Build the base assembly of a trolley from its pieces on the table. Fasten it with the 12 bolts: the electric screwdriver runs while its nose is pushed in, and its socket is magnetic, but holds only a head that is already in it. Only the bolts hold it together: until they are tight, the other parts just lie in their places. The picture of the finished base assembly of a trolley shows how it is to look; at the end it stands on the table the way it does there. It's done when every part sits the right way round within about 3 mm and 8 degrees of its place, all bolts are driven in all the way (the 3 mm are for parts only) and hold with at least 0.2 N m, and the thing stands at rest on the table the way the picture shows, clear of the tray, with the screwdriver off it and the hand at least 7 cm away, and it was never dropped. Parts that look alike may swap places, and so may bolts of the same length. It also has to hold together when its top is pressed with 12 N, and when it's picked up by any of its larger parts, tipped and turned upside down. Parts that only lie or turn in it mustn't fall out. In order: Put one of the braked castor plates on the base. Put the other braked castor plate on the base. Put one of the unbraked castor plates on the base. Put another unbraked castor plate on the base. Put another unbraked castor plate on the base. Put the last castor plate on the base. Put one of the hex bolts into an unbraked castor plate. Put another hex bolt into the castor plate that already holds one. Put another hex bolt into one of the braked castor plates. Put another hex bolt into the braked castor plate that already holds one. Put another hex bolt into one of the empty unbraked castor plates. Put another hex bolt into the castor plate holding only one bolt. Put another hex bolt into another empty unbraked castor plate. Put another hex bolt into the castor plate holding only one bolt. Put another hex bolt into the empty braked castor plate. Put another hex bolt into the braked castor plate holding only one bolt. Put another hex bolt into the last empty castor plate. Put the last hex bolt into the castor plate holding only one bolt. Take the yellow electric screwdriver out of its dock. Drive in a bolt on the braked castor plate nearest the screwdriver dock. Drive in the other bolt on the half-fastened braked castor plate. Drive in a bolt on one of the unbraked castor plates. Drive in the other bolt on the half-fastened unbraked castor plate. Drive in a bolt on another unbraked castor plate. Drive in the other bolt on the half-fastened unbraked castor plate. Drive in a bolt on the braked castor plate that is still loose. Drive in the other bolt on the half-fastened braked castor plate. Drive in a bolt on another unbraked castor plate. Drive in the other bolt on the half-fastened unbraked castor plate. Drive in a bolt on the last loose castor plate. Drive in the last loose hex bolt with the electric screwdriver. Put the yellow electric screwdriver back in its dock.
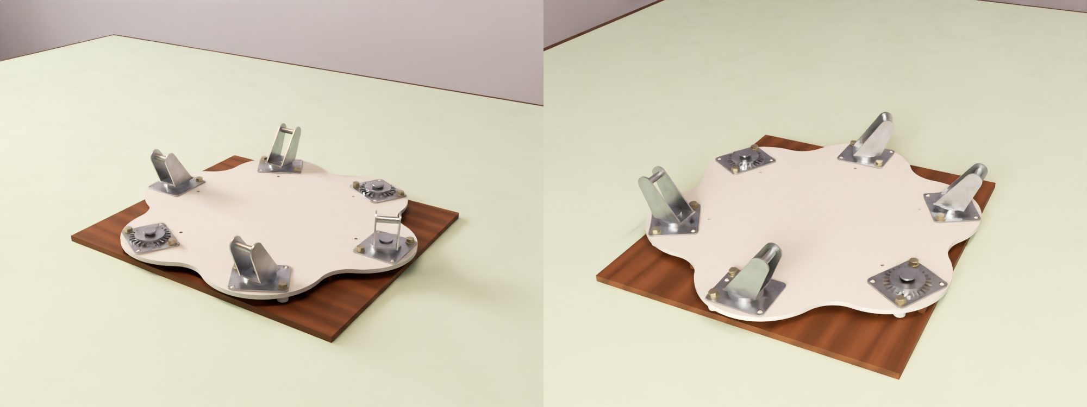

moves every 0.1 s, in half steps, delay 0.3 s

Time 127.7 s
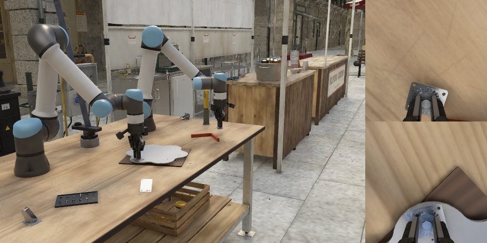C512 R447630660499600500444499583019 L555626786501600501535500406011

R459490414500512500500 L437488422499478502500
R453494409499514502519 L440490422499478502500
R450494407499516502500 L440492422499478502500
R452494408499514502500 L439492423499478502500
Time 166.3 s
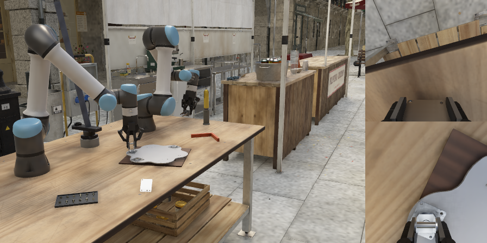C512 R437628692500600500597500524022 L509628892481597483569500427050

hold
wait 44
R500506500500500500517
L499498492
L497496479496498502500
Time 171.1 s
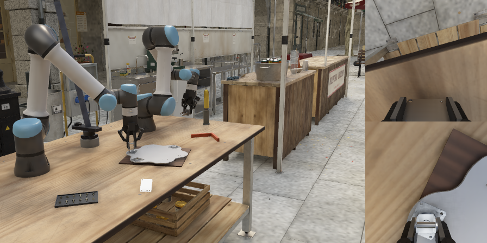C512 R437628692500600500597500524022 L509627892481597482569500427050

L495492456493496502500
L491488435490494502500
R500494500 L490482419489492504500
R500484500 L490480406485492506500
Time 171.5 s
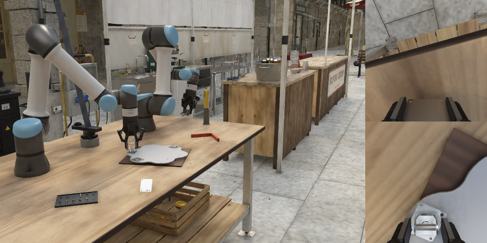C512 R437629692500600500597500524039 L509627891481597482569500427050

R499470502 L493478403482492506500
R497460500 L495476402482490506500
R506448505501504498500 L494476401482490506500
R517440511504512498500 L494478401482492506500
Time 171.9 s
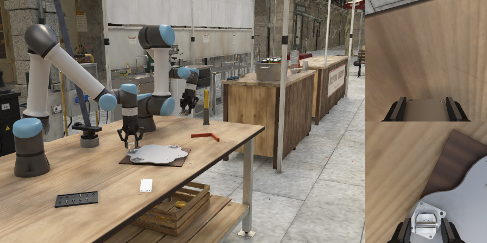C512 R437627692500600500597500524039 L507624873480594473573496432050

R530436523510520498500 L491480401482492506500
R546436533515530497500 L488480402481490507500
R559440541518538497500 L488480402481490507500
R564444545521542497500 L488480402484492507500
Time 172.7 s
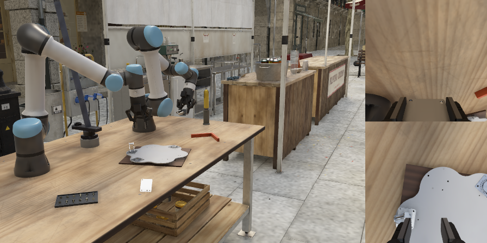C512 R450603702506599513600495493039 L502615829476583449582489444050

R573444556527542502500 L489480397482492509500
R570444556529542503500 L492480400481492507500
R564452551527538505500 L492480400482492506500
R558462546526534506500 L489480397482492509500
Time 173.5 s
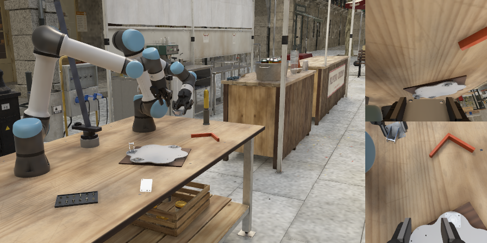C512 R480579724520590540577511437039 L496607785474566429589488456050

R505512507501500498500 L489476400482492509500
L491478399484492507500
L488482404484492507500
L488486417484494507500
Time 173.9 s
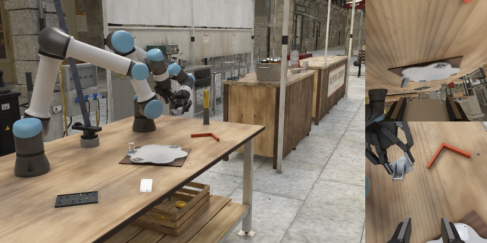C512 R485580729522587544570517431039 L493602764474555420592490463050

L492488438488494505500
L495492462492496504500
L500496482494496501500
hold
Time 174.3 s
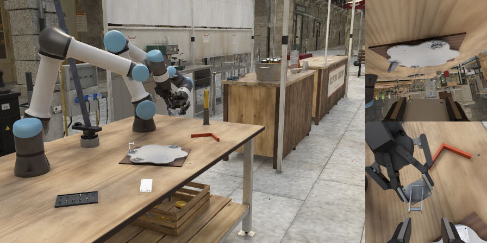C512 R485581729522587544571517431039 L490598743474544414594492467050

hold
hold
hold
hold
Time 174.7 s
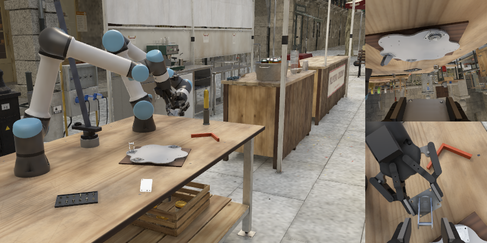C512 R485581729522587544571517431039 L489597738475541412595492470050

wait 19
R502502501
R500506503
R501512506
R501518508
R504526511502498501500
R506530515
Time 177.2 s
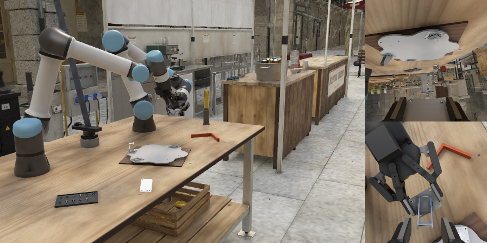C512 R485582729522587544571517431039 L490597738476541412595492470050

R504528514
R504522511
R505516507
R502508504
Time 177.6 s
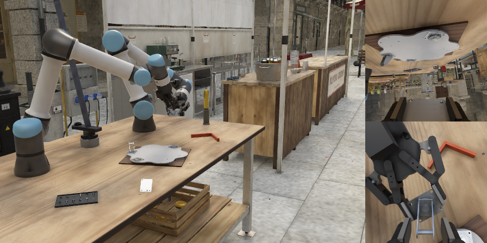C512 R486587732521587545571518432039 L490597738476541412595492470050

hold
R500502500
hold
R500500500500500500476
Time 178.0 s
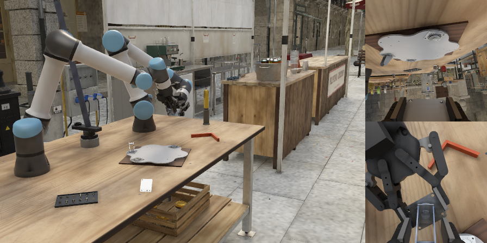C512 R487590733521587545571518432039 L490597738476541412595492470050

hold
hold
hold
hold
R500500500500500500492
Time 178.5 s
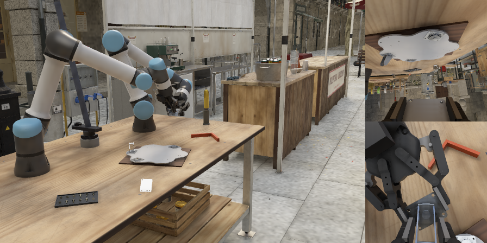C512 R487591733521587545571517432022 L490597738476541412595492470050

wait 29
L500500500500500500517
hold
hold
hold
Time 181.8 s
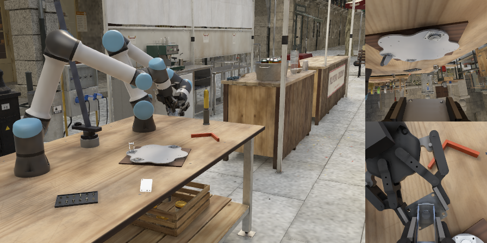C512 R487591733521587545571517432022 L490597738476541412595492470050

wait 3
R500500497 L502496507
R499502492498500499500 L504492514
R498506475496496499500 L508488525501502498500
R495510456490490499500 L511482537502504494500
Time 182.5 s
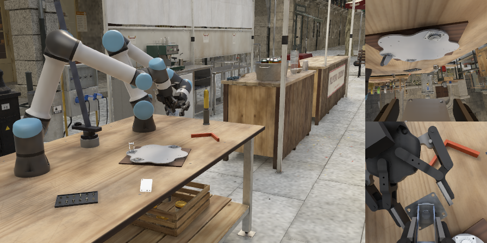C512 R487591733521587545571517432022 L490597738476541412595492470067

R493518434486486501500 L517480542506508487500
R494524417482484500500 L524482543510514475500
R493528408480482499500 L529488540516522462500
R494528404479480501500 L533490535523528451500
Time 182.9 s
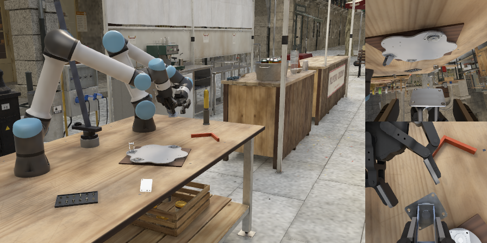C512 R486592728520588542574515434022 L491594743476542412595490469067

R494528404480480502500 L534490534526534446500
R494530401479480503500 L534490534528540445500
R494530401479478503500 L534492534529544446500
R494530401479478503500 L534492534529546449500
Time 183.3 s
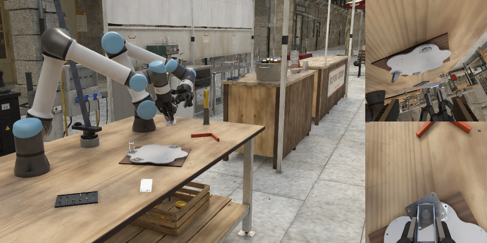C512 R484598708516593532582506443022 L497591752477557421584470454067

R494530401479478503500 L534492534531550453500
R491530401481478505500 L534492534531552456500
R490530403481480505500 L533490533532554462500
R493532406481480505500 L532490534534556466500
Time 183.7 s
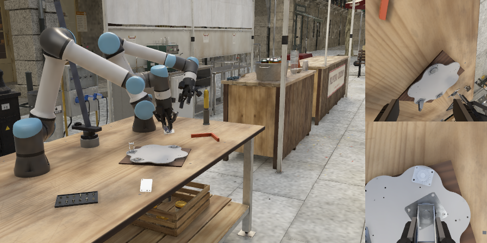C512 R482604687509598520590501457022 L505589760483579441548455425067

R495538415482480506500 L532490537536558470500
R496542429486484504500 L532490537536558473500
R500542450490490502500 L530492533534554478500
R500536472493494502500 L526494525530546486500
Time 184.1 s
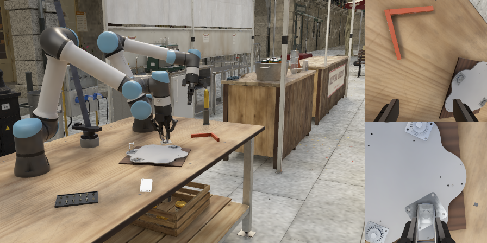C512 R480611665503600508596499472022 L512587767490594467500467406067

R500530487 L518496515523534491500
R499520494 L511498509515522494500
L505498504508510496500
R500502500
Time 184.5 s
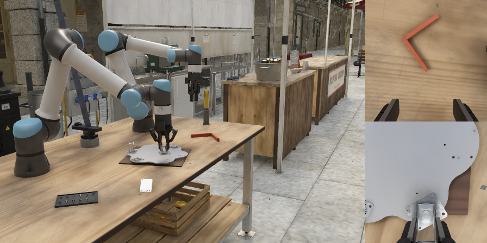C512 R479620654500600501598500481022 L519585774497600493459492409067

hold
hold
hold
hold
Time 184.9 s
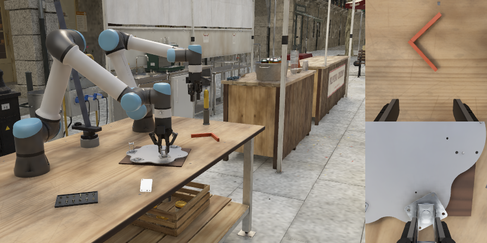C512 R479623653500600500598500481022 L520585775500600500450500413067

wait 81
R500502500
R498508499
R498512496
R498516496
R498516499
R500514500
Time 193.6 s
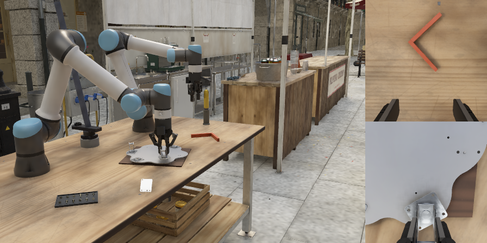C512 R479624653500600500598500481022 L520585775500600500450500413067

R500508500
R498504499
R498502499
R501504498
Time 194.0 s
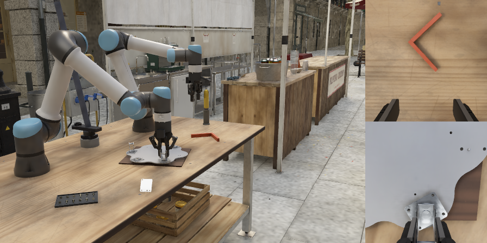C512 R479627653500600500598500481022 L520585775500600500450500413067

R501504498499500502500
R498504499
hold
hold
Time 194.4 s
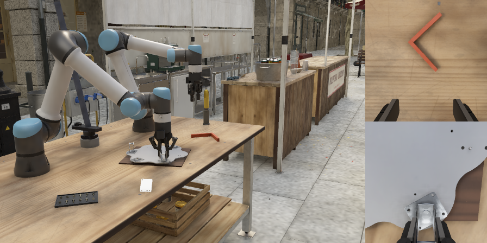C512 R479628652500600500598500481022 L520585775500600500450500413067

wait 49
R498504499500500500517
hold
hold
hold
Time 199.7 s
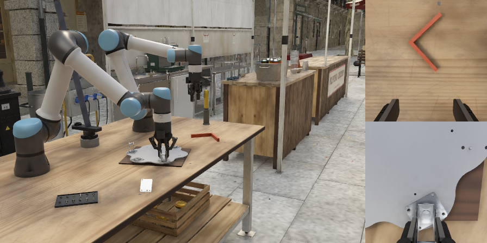C512 R479628652500600500598500481022 L520585775500600500450500413067

hold
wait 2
R500496500
R500488500
R500476500
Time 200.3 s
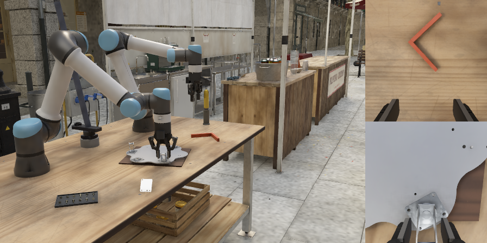C512 R479628652500600500598500481039 L520585775500600500450500413067

R502464501
R501456493499500502500
R498456480497498500500
R495466459494498501500
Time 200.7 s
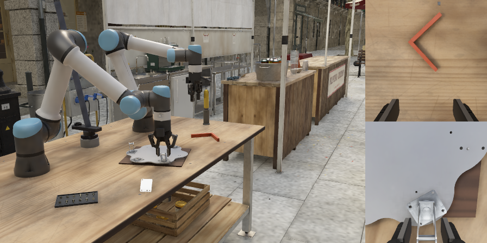C512 R479625652500600500598500481039 L520585775500600500450500413067

R490480437493498502500
R487492422493498502500
R485502412492496501521 L501500498
R484508406489496501500
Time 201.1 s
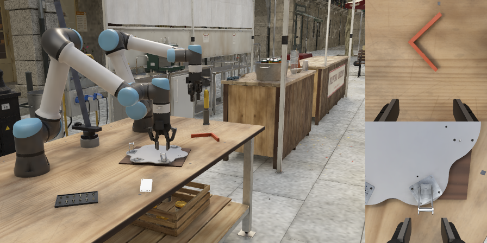C512 R478616646500600497598500482039 L520585775500600500450500413067

R484506403487496503500 L500500500
R486506405489496501500
R484506403489496501500
R479506407487498503500
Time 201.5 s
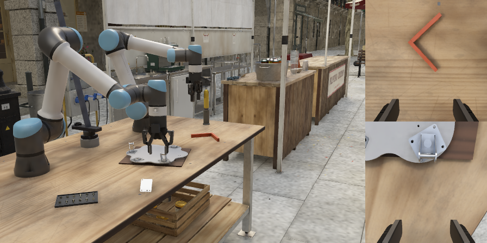C512 R474617626499600490599500485059 L520585775500600500450500413067

R479504410486498501500
R482506412487496500500
R485510418489496501500
R488516427492498501500
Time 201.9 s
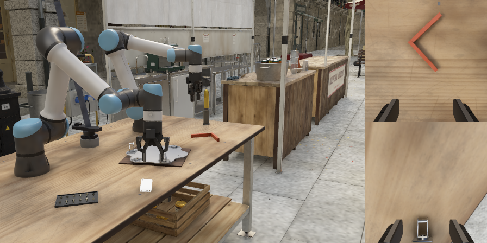C512 R469618605498598482599500487060 L520585775500600500450500413067

R492518444493498502500
R495520465
R498516483497500500500
R499510494
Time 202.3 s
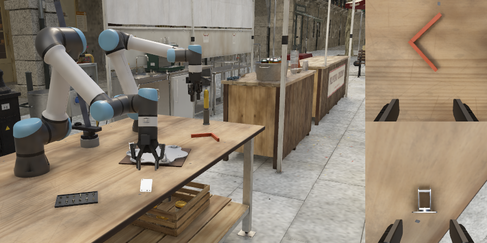C512 R466620588498597476599500490060 L520585775500600500450500413067

hold
hold
hold
hold
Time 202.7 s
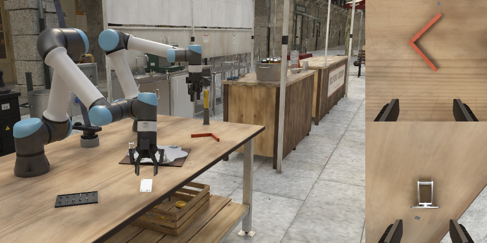C512 R466623585497597474599500490060 L520585775500600500450500413067

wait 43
R500502500
R498506499
R500510497
R500518497
R499526494501500498500
R496534492
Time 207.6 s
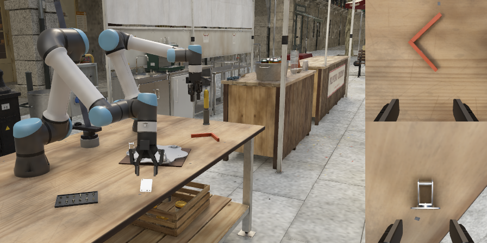C512 R465624585497597474600500490060 L520585775500600500450500413067

R496536489
R496530492
R499520494
R500514497
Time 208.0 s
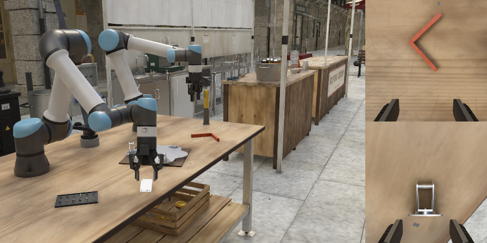C512 R465629583498597475600500490060 L520585775500600500450500413067

R501508498
hold
R500500500
R500500500500500500476
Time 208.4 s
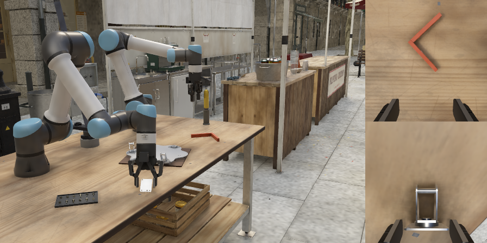C512 R465635582498597475599500490060 L520585775500600500450500413067

R500500500
hold
hold
hold
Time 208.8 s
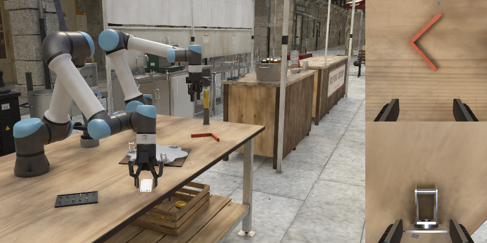C512 R465635582498597475600500490059 L520585775500600500450500413067

R500500500500500500492
hold
R500494500
R498486499
R498476499
R498468499
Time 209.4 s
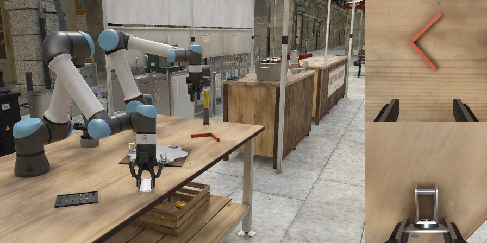C512 R465635582498597475600500490043 L520585775500600500450500413067

R500468500
R500478500
R501488498
R500496500
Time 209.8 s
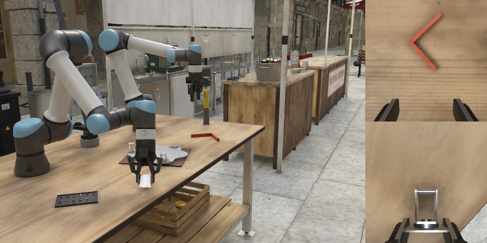C512 R465629582498597475600499490043 L520585775500600500450500413067

hold
hold
hold
hold
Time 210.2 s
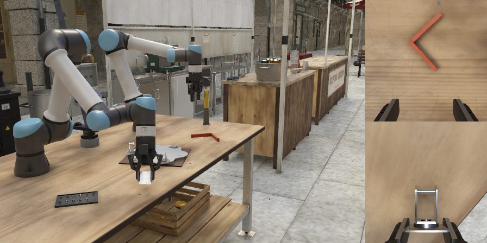C512 R465627582498597475600500490043 L520585775500600500450500413067

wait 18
L500500500500500500471
R502498507500502497500 L498500493499498502500
R503494518502506494500 L497500482498496506500
R505488535507510488500 L494500461494490513500
R508482553511514481500 L490500437492482519500
R511476571515518476500 L484498416490476525500
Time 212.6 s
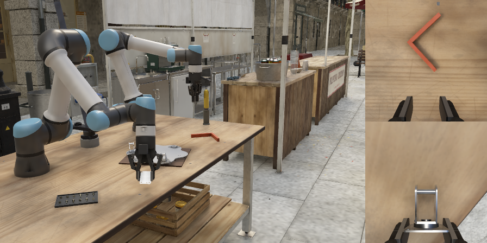C512 R465627583499597475599498489043 L520585774499600500451499413039

R512474586519524471500 L480498402487474531500
R515474591521526468500 L479498400489472535500
R515474591524524468500 L481498398489472538500
R517472592528524469500 L482496397491472539500
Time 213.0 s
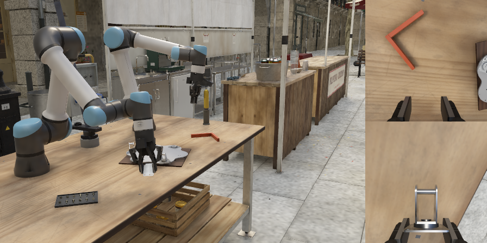C512 R467623596511598482596485476043 L517585759484598493465487407038

R516470594530524470500 L482496397492472538500
R513468594530524473500 L480498395494472539500
R513470594530522473500 L481500398495474540500
R516472594532522474500 L481502398497476541500
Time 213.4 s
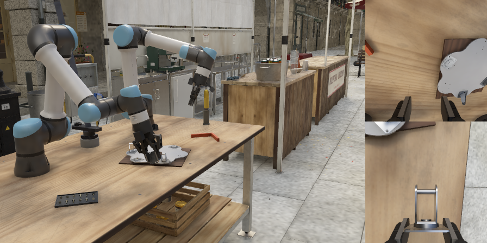C512 R471617616532595495583469454043 L512584737461590482490476403038

R517474598536520475500 L480502395497476541500
R517472598536520475500 L479500391498478543500
R518468593538520477500 L477496393500478544500
R517468589539518478500 L477496400502480541500
